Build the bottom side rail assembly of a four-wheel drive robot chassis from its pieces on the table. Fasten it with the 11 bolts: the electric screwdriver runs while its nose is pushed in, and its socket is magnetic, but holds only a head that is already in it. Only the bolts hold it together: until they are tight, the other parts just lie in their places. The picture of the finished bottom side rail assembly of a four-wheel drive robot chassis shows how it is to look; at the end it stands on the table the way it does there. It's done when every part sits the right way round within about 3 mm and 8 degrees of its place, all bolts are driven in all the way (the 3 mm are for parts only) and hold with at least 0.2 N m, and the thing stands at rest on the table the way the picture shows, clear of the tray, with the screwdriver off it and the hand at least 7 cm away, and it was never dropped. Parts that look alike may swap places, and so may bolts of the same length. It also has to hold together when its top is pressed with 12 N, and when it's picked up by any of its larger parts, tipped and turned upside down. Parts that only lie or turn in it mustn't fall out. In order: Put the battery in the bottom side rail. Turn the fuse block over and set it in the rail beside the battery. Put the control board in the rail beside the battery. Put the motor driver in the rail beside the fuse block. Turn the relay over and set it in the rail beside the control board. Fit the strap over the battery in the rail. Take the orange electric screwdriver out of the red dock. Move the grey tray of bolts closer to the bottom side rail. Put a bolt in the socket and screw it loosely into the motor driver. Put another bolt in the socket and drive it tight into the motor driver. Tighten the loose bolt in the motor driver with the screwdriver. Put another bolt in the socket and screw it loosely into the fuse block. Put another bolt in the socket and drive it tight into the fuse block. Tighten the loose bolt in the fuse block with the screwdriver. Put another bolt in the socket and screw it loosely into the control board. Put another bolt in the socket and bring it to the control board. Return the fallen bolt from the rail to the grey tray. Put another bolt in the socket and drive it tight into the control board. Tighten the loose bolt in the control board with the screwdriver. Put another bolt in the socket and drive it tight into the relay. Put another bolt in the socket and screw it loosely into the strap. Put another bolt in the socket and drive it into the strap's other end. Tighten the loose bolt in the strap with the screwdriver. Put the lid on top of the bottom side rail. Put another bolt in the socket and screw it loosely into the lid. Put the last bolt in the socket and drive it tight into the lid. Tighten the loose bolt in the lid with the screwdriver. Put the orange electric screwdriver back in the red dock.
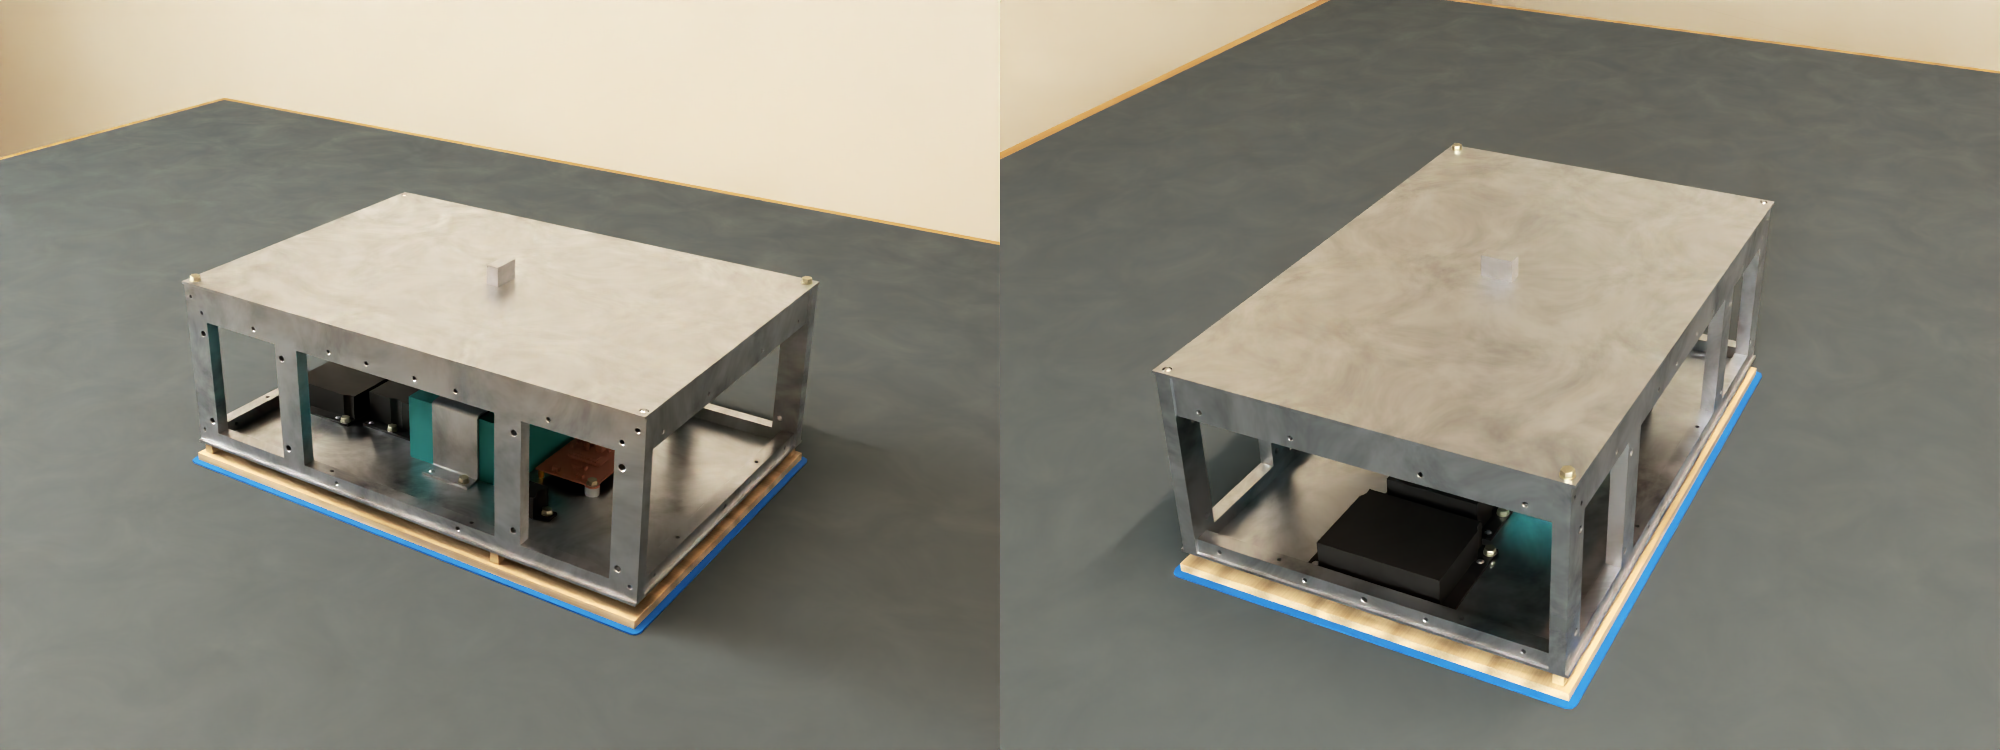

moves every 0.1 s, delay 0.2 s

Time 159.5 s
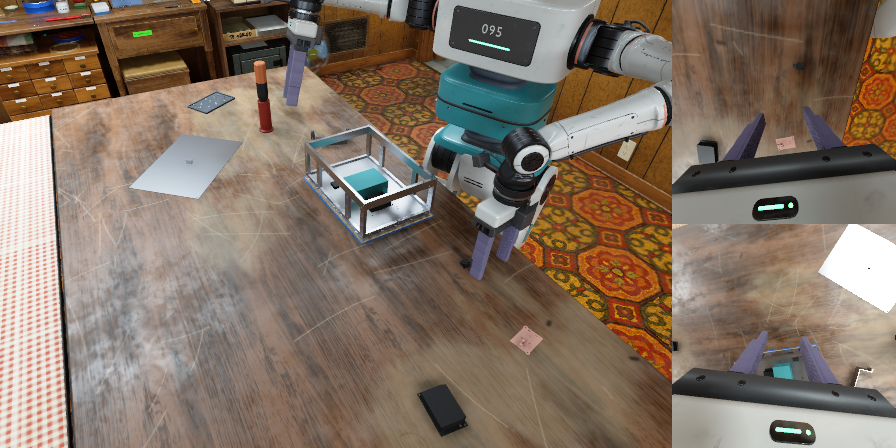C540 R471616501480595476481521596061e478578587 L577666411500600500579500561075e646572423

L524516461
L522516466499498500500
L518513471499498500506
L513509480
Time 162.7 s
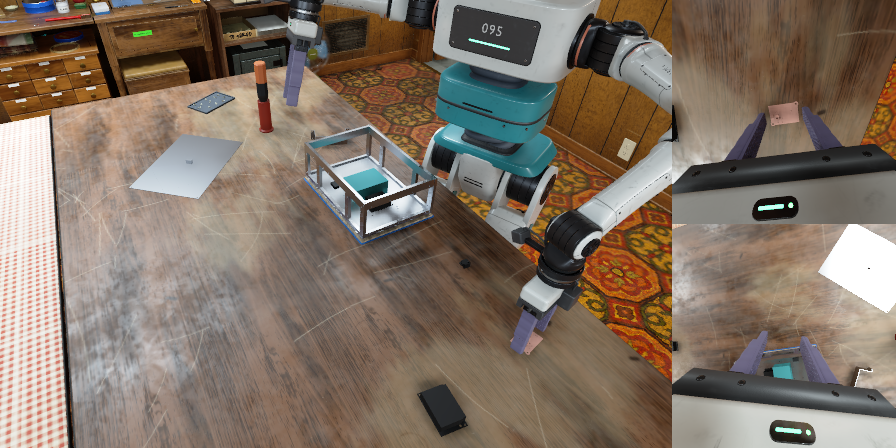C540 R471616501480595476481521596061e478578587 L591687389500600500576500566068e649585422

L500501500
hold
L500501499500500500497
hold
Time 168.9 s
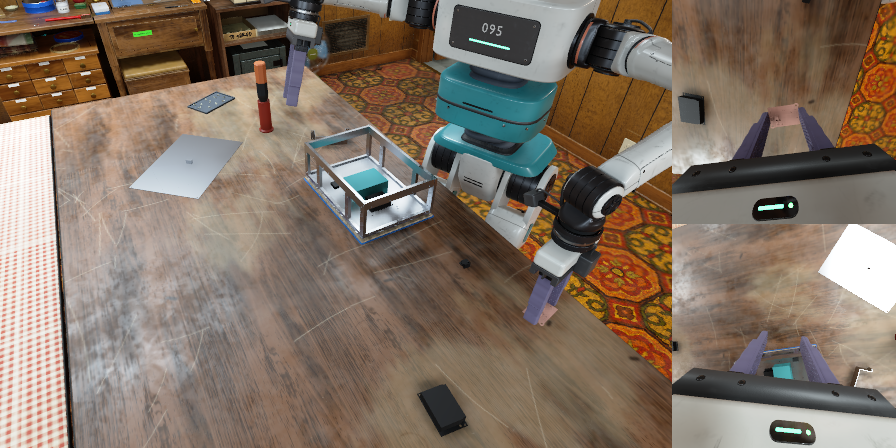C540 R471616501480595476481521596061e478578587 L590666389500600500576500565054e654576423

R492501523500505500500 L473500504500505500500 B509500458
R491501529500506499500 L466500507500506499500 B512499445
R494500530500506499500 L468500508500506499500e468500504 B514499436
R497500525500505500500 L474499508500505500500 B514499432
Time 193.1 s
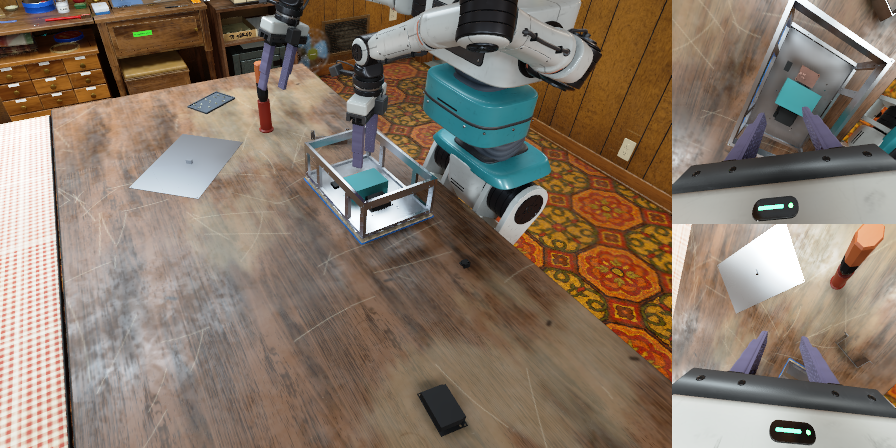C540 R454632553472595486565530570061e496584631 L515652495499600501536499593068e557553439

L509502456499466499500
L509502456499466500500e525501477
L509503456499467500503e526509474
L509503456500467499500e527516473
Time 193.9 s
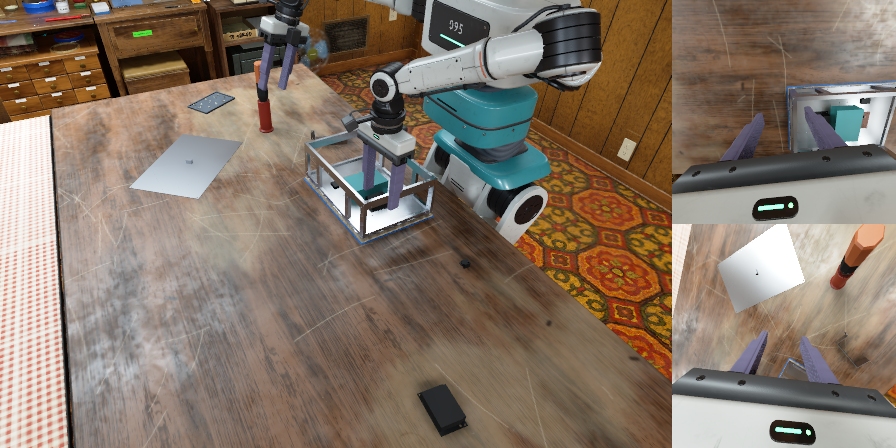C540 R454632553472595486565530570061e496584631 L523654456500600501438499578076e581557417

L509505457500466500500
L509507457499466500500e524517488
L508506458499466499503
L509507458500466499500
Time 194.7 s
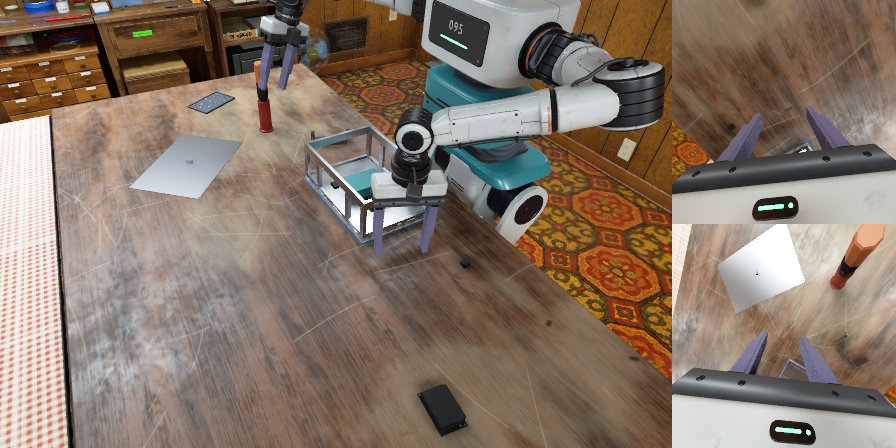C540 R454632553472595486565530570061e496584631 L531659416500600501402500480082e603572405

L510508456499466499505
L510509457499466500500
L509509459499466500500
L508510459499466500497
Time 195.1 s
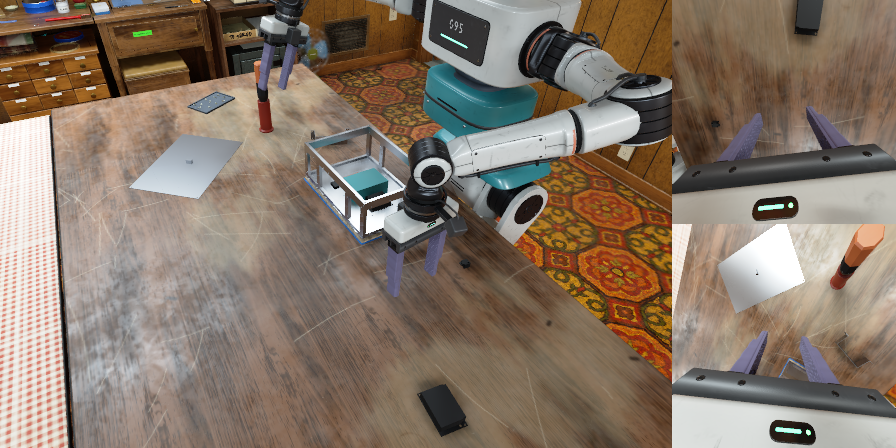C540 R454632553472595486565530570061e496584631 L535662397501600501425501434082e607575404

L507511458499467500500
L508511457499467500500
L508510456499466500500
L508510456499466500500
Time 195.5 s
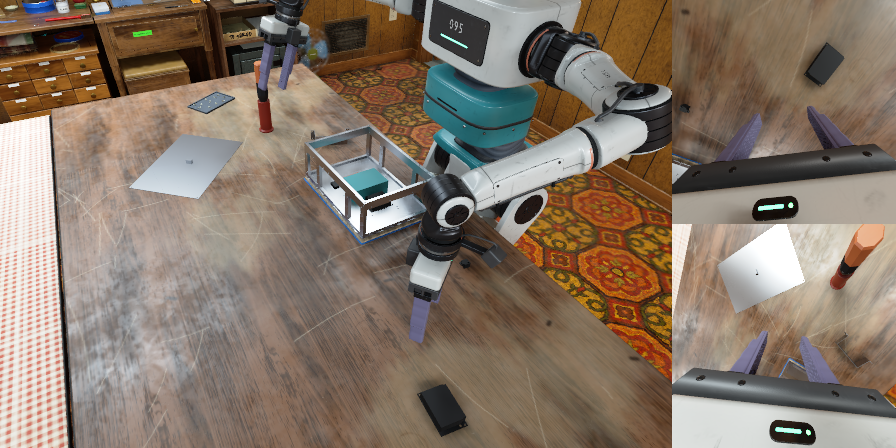C540 R454632553472595486565530570061e496584631 L539667379500600501467501405084e605579404

L507510458499468500500
L507509464499472500500
L506508471499478500500
L504505480499485500500
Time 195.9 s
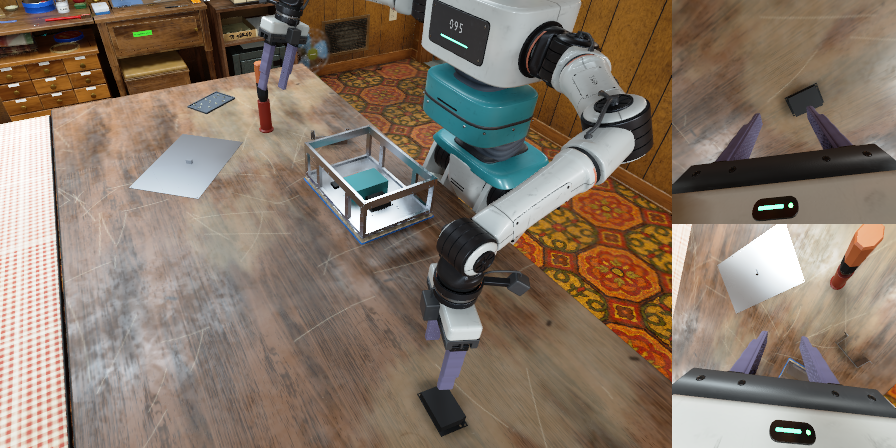C540 R454632553471595486565530570061e496584631 L542671363500600501512501401084e599582405

L502503488499491500500
L501501494
hold
hold
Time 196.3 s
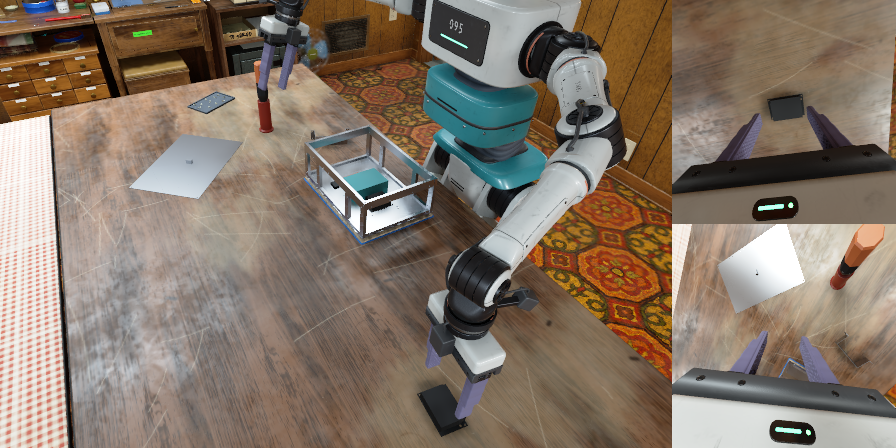C540 R454632553472595486565530570061e496584631 L544673354500600501537501407084e593587406

L500500500500500500500
hold
hold
hold
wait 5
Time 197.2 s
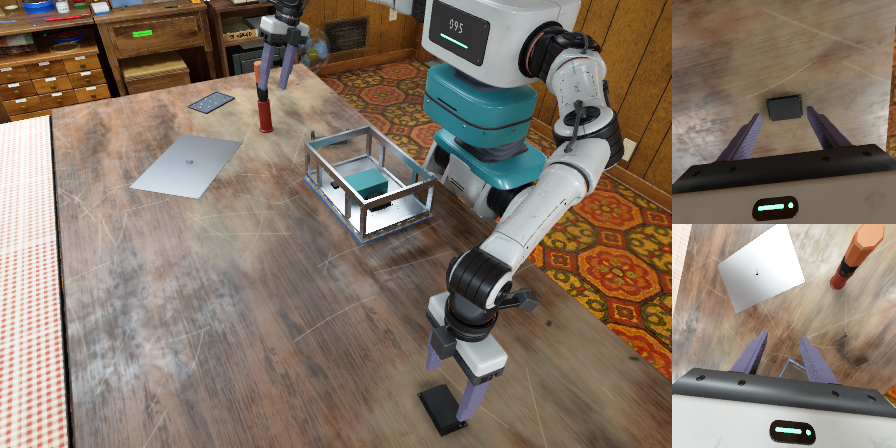C540 R454632553472595486565530570061e496584631 L544673354500600501537501407084e593587406

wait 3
L499505499
L499511498
L499519499500501501500
L499524499
L500521499
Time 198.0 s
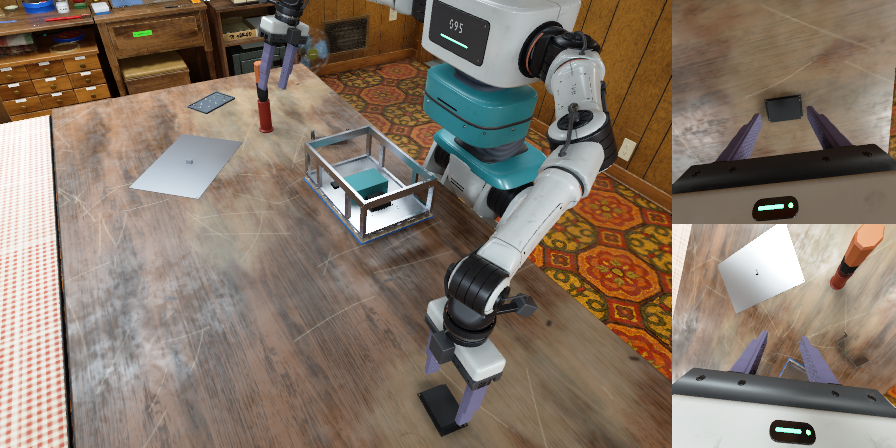C540 R454632553472595486565530570061e496584631 L544678353500600501536501407084e591590407

L500515500
L500511500
L500509500
L500506500
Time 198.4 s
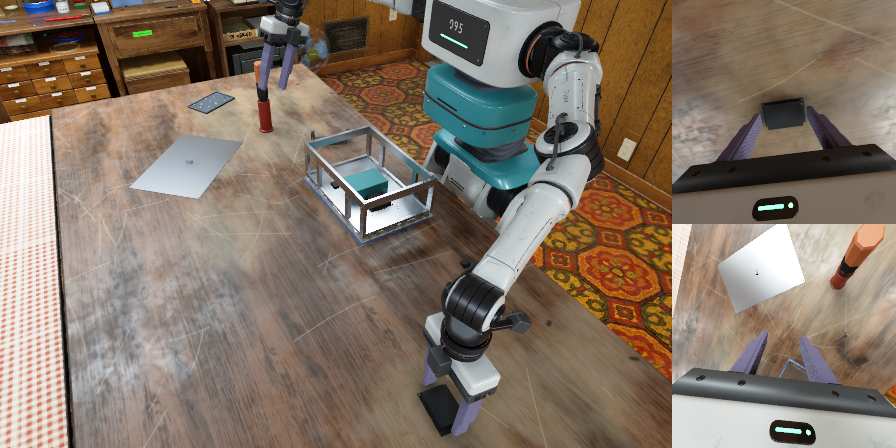C540 R454632553472595486565530570061e496584631 L544685353499600501536501407084e589594408

hold
hold
L500499500500500500460
L500500500500500500460
L500500500500500500460
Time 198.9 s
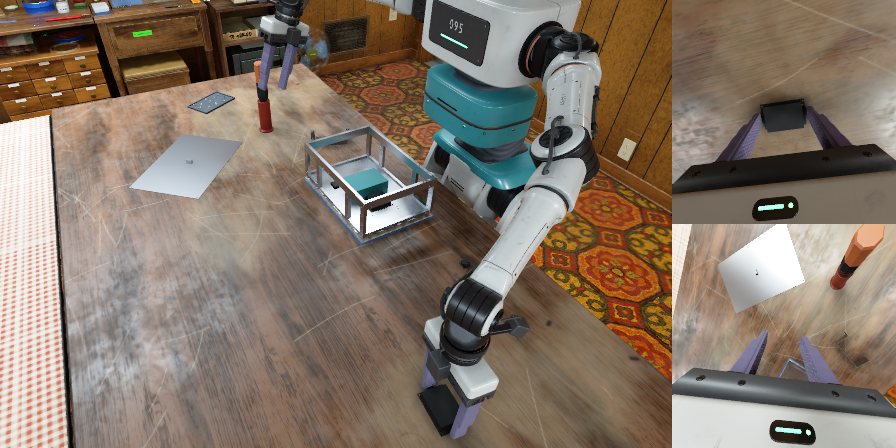C540 R454632553472595486565530570061e496584631 L544687353499600501536501407084e588596409

hold
L500500500500500500460
L500500500499500500490
L500500500499500500490
L500500500500500500490
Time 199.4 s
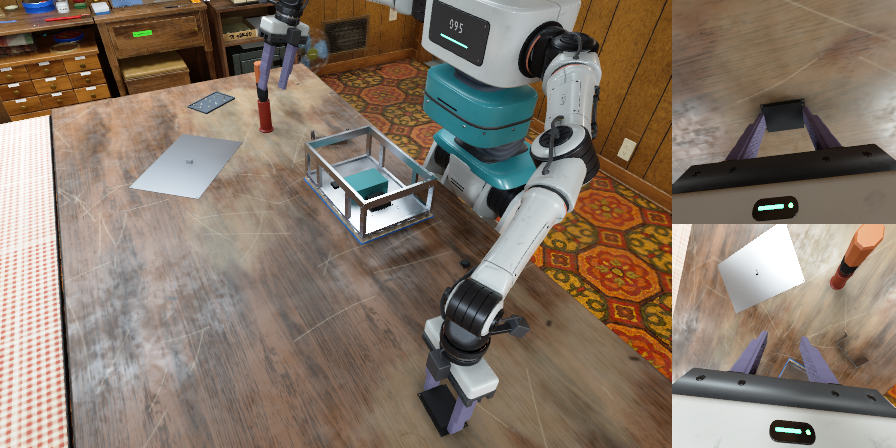C540 R454632553472595486565530570061e496584631 L544687353499600501536501407067e588596408

hold
hold
hold
hold
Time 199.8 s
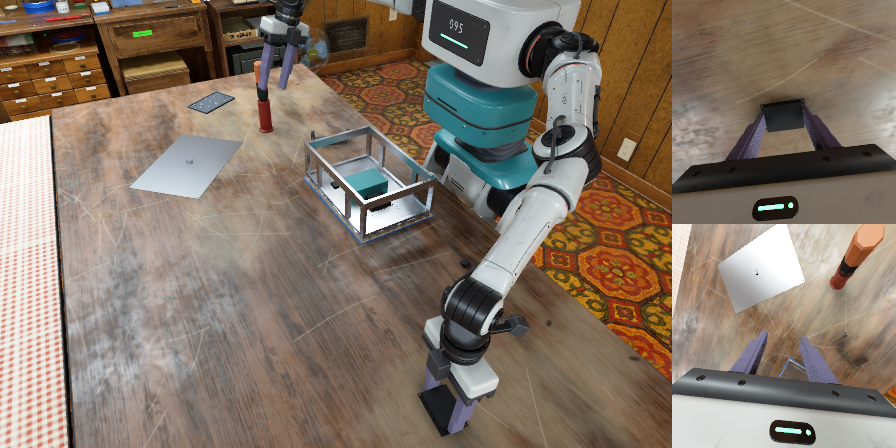C540 R454632553472595486565530570061e496584631 L544687353499600500536500407067e588596408

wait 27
L500497500
L500492500
L500484500
L500475500
L500469500
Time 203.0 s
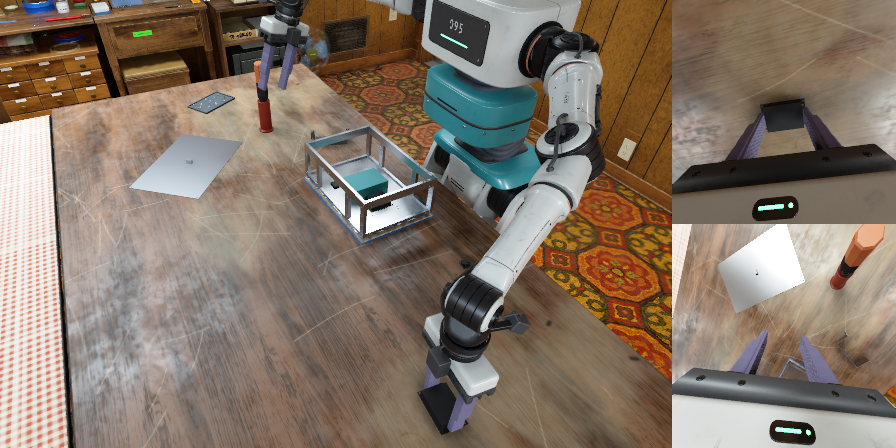C540 R454632553472595486565530570061e496584631 L544684353499600500536500407067e589594408

L501468500
L501474500
L500483500
L500492500
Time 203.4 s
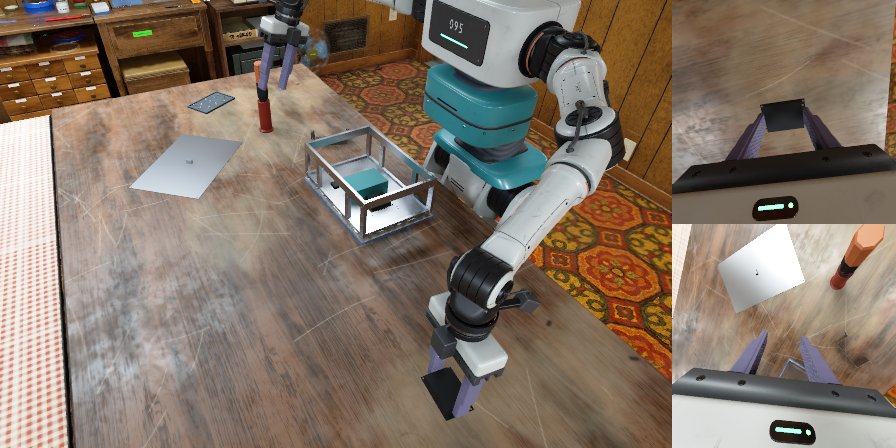C540 R454632553472595486565530570061e496584631 L544672353499600500536500407067e593587406

hold
hold
hold
hold
hold
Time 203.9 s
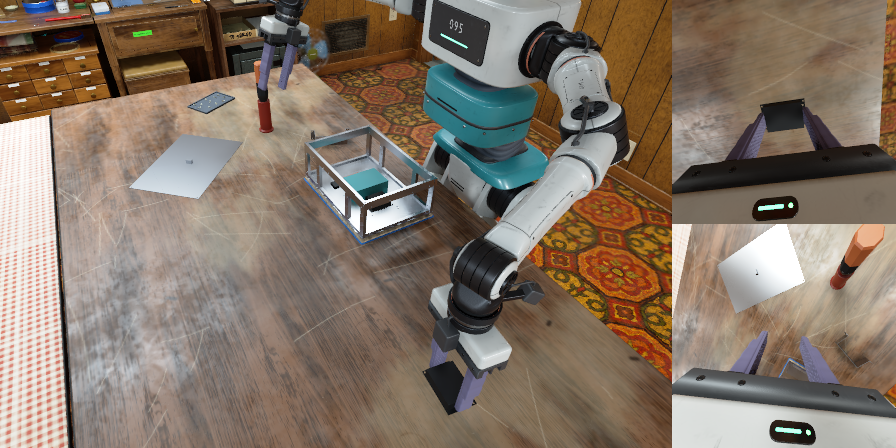C540 R454632553472595486565530570061e496584631 L544668353499600500536500407067e594585406

hold
B495500500
B484500500
B469500500
B456500500
L501498500 B447500500
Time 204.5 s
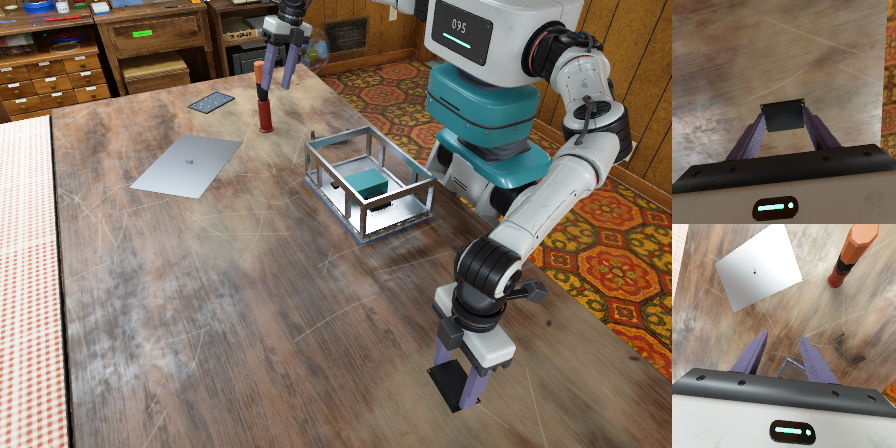C540 R458632555472595486565529570061e499584632 L547669355500600500536500407067e596585407

B443500501
L501499500 B444500501
B451500500
L499500500 B462500500
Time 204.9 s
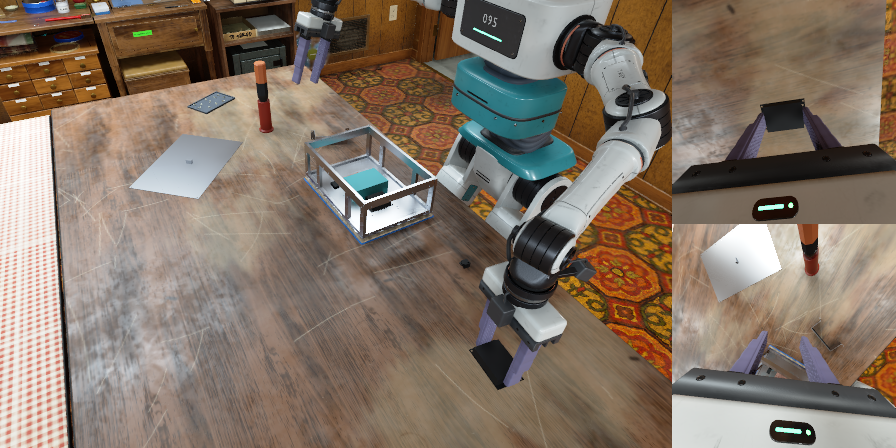C540 R482631566472595486565530570061e523584644 L572668366499600500536500407067e622585419

B477500500
B492500500
hold
hold
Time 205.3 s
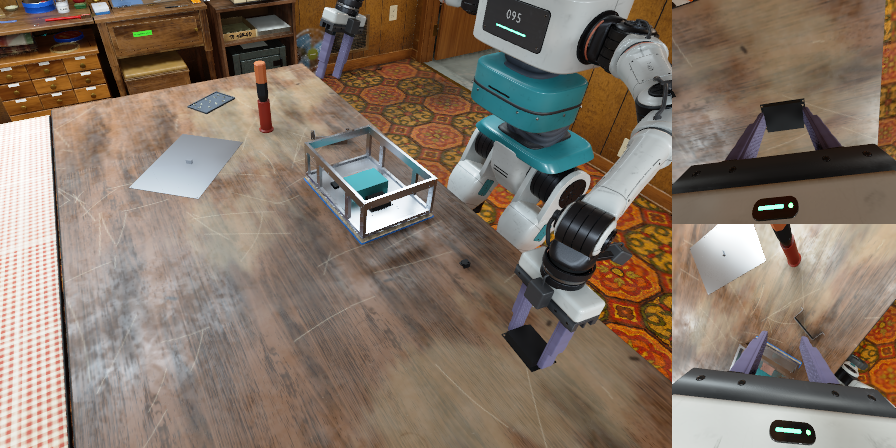C540 R493631571471595486565530570061e534584649 L582668372499600500536500407067e632585424

hold
hold
hold
hold
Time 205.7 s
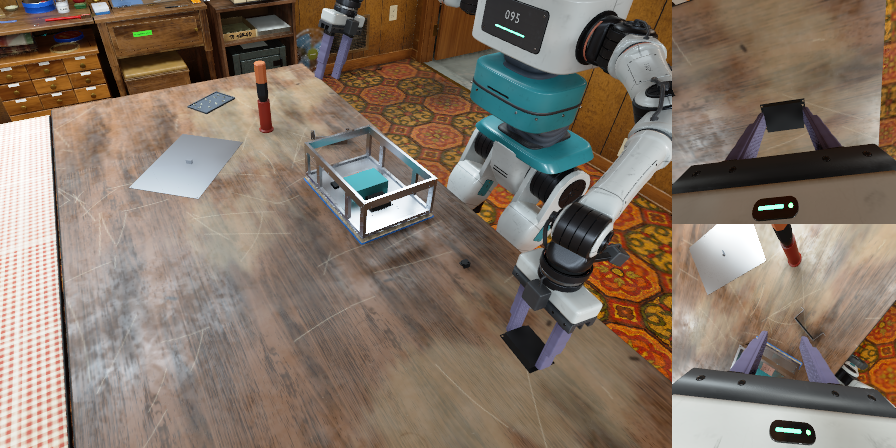C540 R492632571472595486565530570061e533584649 L581668371499600500536500407067e631585424

hold
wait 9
L499499502500502500500
L497499506500506500500
L495497511500513500500
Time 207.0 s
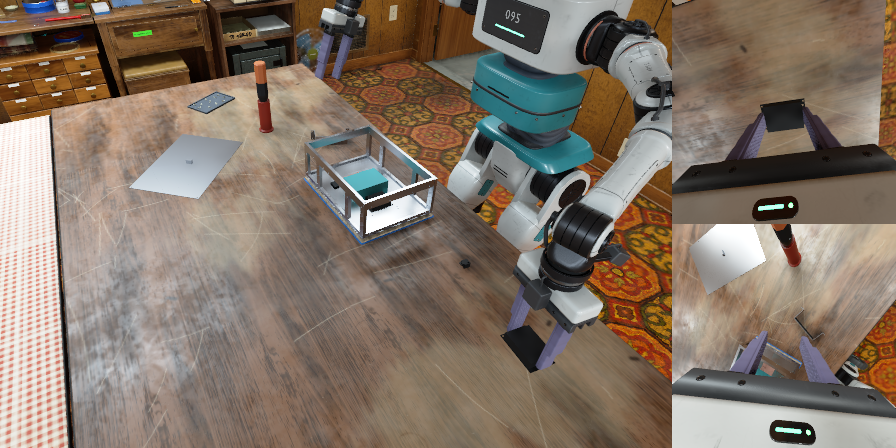C540 R492632571472595486565530570061e533584649 L581668372499600500535500406067e632585424

L492495517500521500500
L490495522500527500500
L488495526500531500500
L487494528500533500500
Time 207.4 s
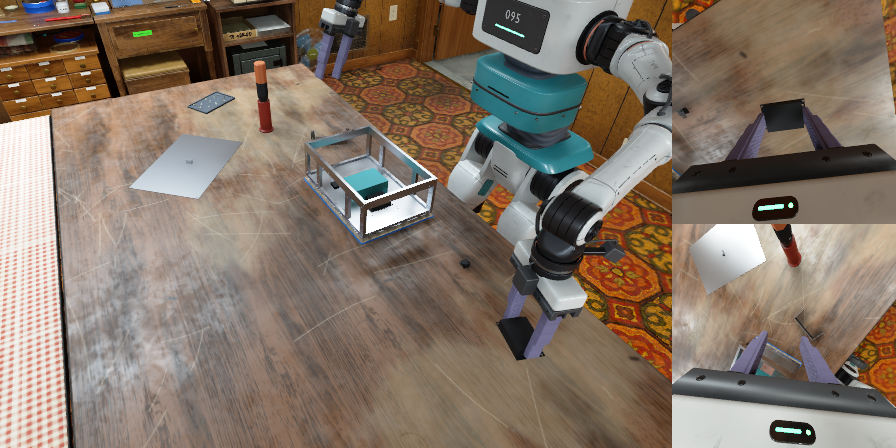C540 R492632571472595486565530570061e533584649 L579667377499600500512500401067e634583424

L487494529500533500500
L487494530501533500500
L487493530501533500500
L487492529500534500500
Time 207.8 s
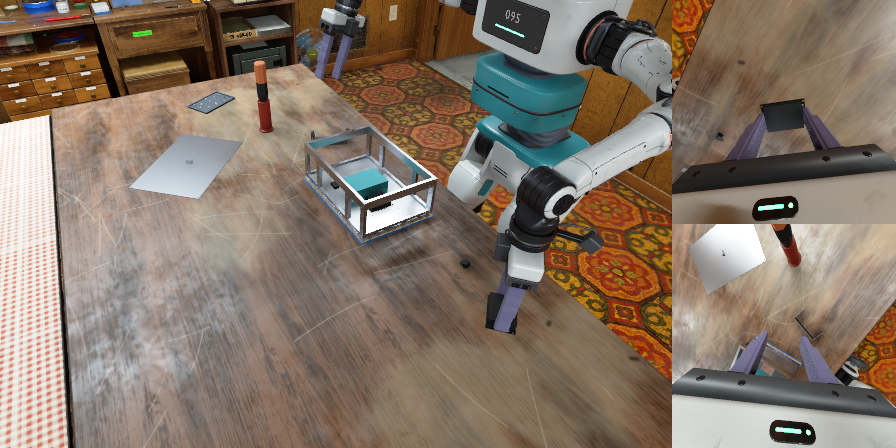C540 R492632571472595486565530570061e533584649 L573665389499600500463500407067e638580423

L487492529500534500500
L487493529500533500500e495493502
L487493528500533500500
L487493529500533500500
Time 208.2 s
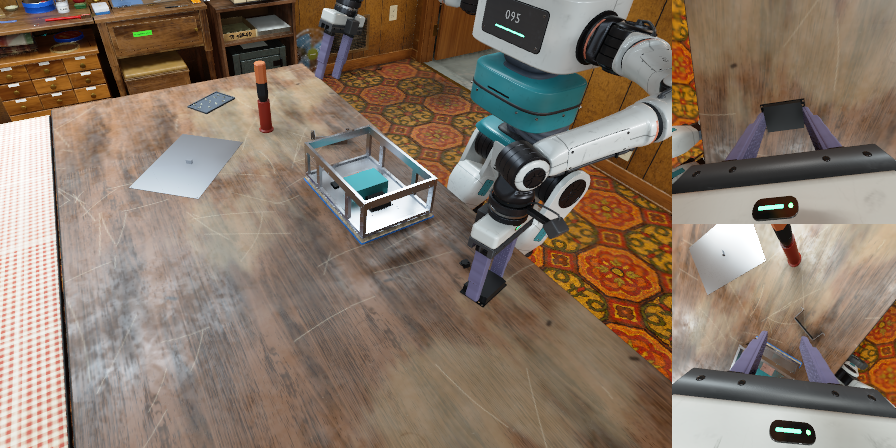C540 R492632571472595486565530570061e533584649 L568662401500600500422500437067e638579423

L486494530501533500500
L486494530501534500500
L487494529500534500500
L488493528500533500500
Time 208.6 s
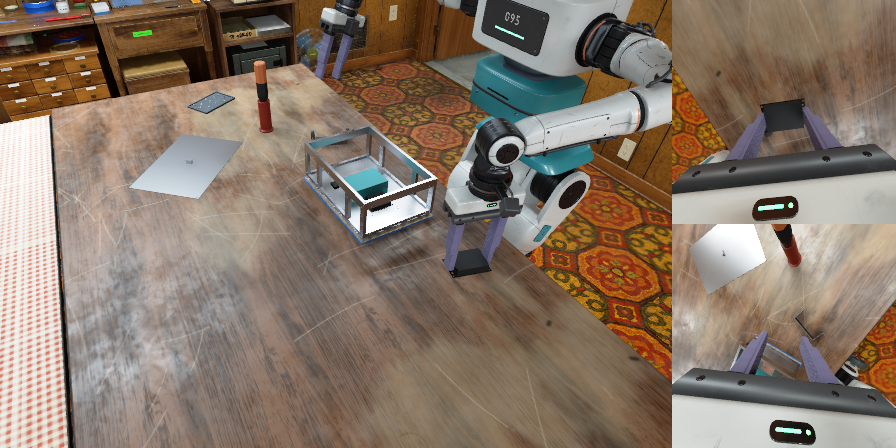C540 R492631571471595486565530570061e533585649 L561659414500600501401500483067e635576424

L487493528500533500500
L486493528500533500500
L486493529500534500500e485494505
L487493529500534500500
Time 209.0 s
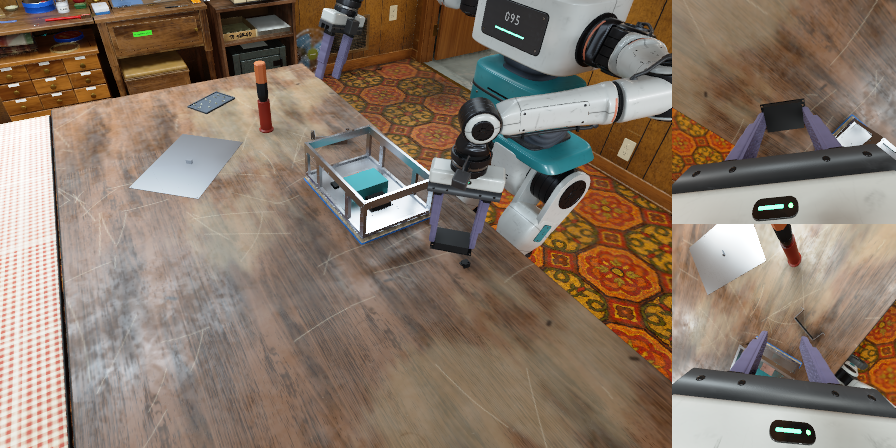C540 R492632571472595486565530570061e533585649 L555655428500600500408500539067e629575426

L487493528500533500500
L487494528501533500500
L486494528501533500500
L486494528500534501500
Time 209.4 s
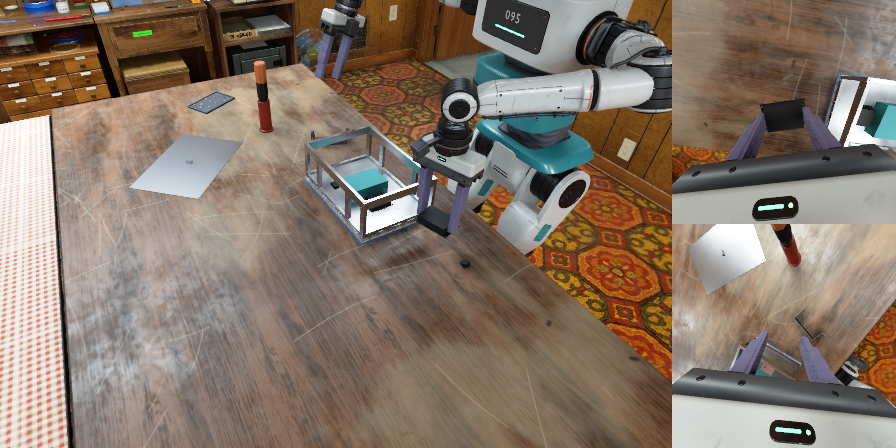C540 R492632571472595486565530570061e533584649 L549653439500600500434500575067e624573428

L487494528500534501500
L488494529500533500500e483495510
L489493529500533500500
L489492528500534500500
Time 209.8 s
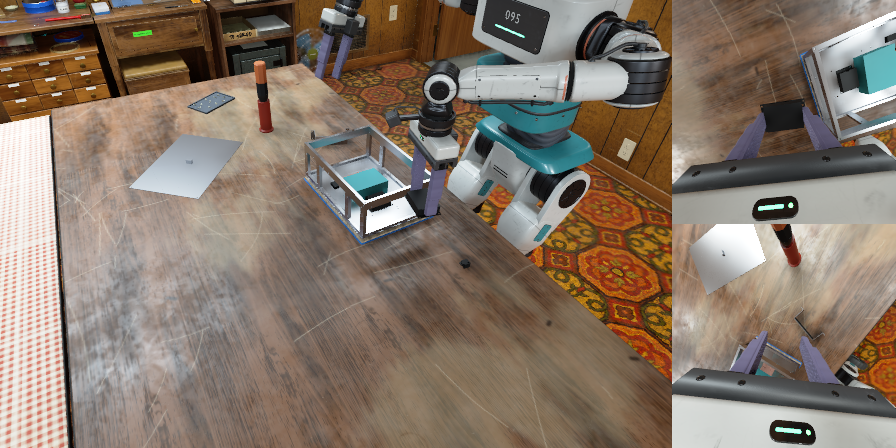C540 R492632571472595486565530570061e533584649 L543650453500600500486500599067e615572432

L488493528500534500500
L487494529500533500500
L487494529500533500500
L487494529500533500500
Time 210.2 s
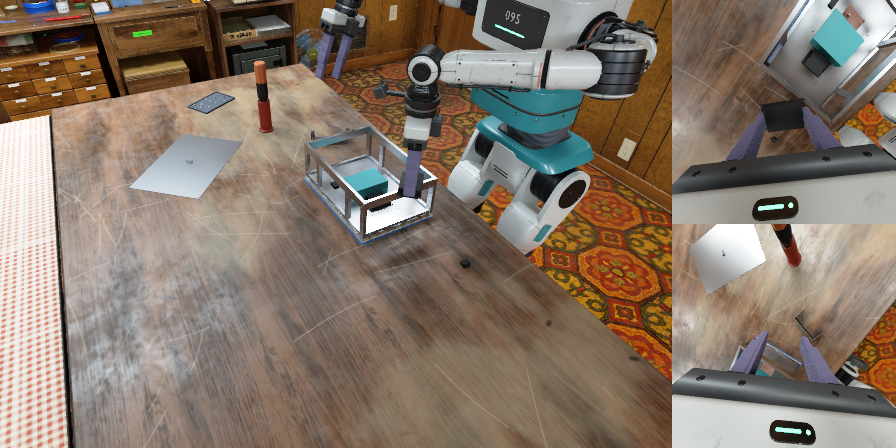C540 R492632571472595486565530570061e533584649 L538647464500600500530500595067e609572436

L487495529500534500500
L487499528500532501500
L489507526500530501500
L492518518500521500500e487507511
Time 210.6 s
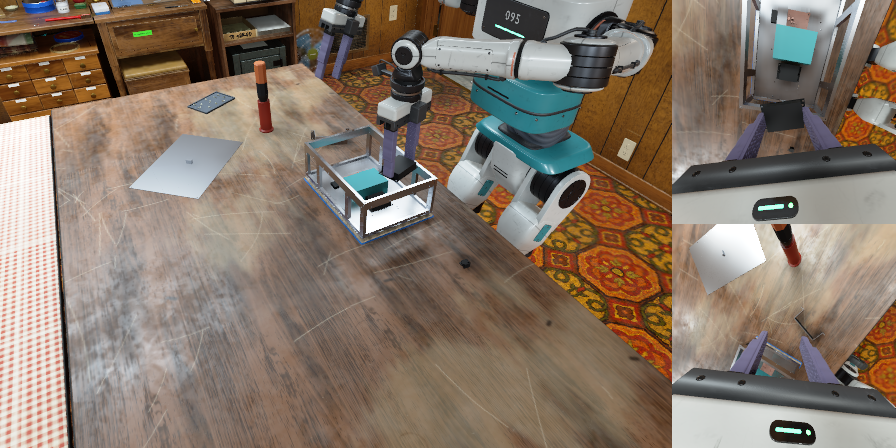C540 R492632571472595486565530570061e533584649 L532645478500600500577500564067e599572444

L496529507500509500500
L499535499
L501535496
L502533496
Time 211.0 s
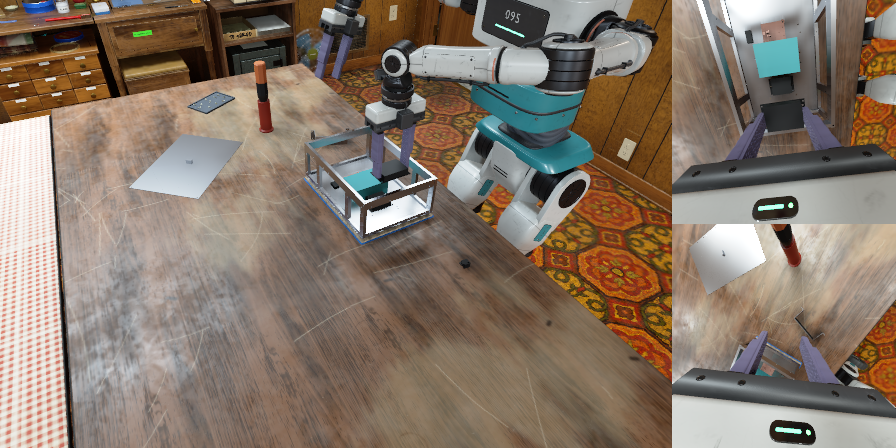C540 R492632571472595486565530570061e533584649 L530657483500600499588500548067e595577447

L503533495
L503533496
L503532497
L503526498
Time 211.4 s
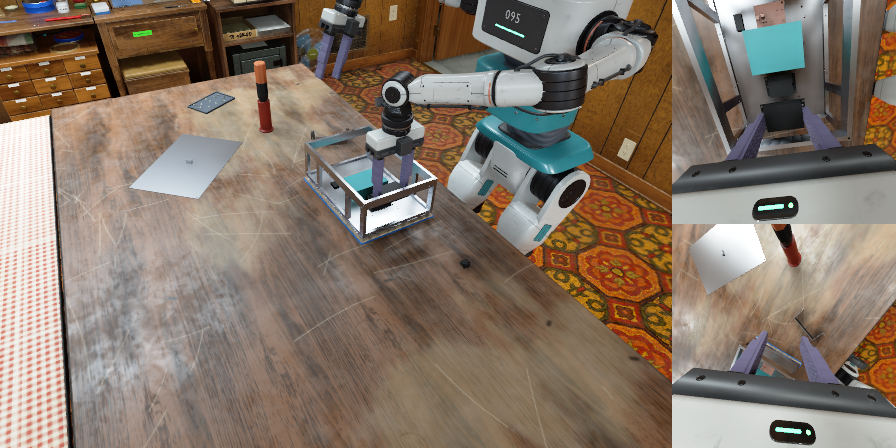C540 R492632571472595486565530570061e533584649 L531671481500600500587500548067e595585446

L502517498
L500509499
L500503499
hold
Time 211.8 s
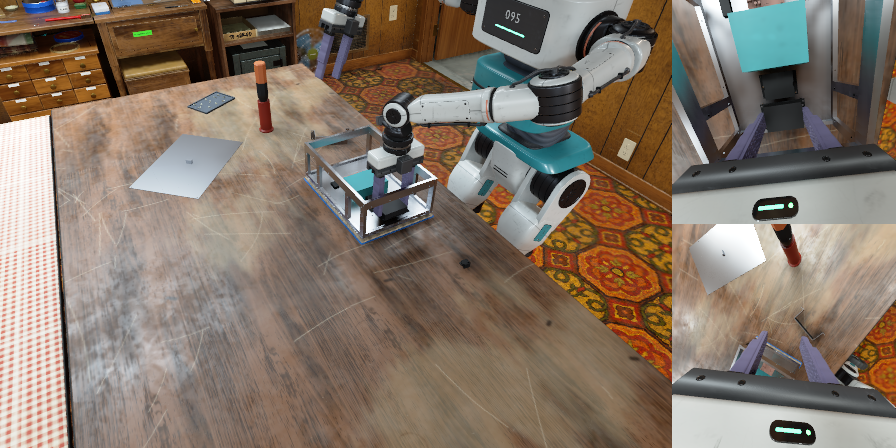C540 R492632571472595486565530570061e533584649 L532680480500600500587500549067e595589446

hold
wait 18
L500502500
L499505501
L499506501
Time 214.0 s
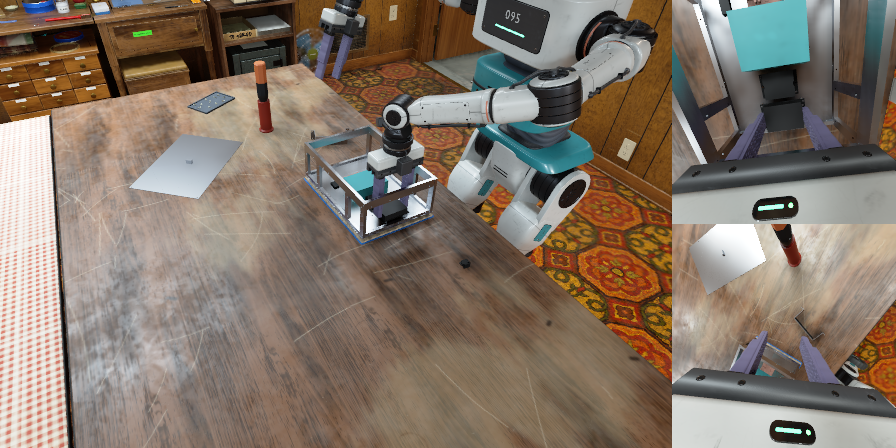C540 R492632571472595486565530570061e533584649 L532680480500600500587500549067e595589446

L499505500
L500503500
L500502500
L500501499
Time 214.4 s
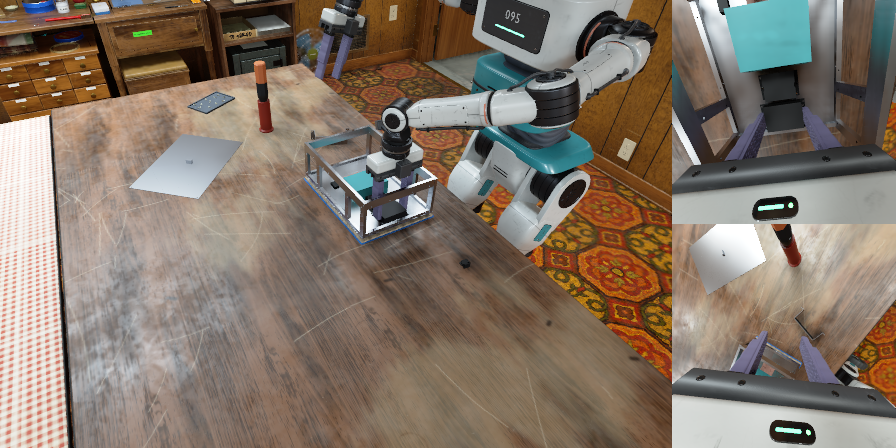C540 R492632571472595486565530570061e533584649 L531682480500600500587500549067e595591447

L500501499
hold
L501501500
L501501501
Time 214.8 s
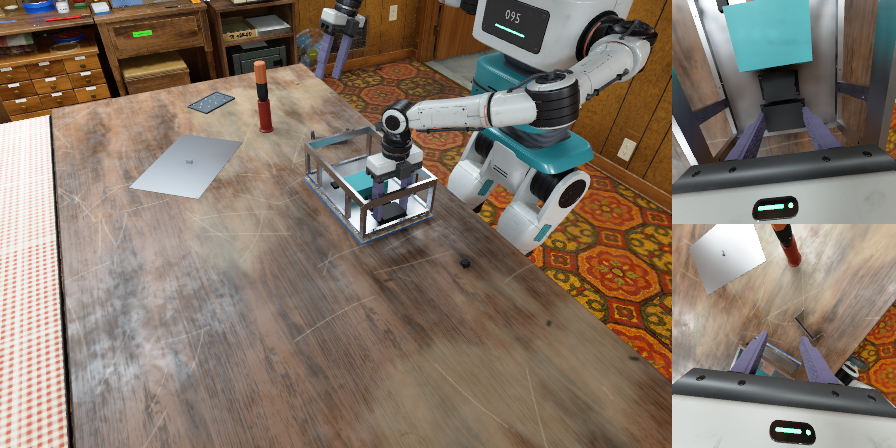C540 R492632571472595486565530570061e533584649 L531683480500600500587500548067e595591447

L500501501
L499501501
hold
L499501500
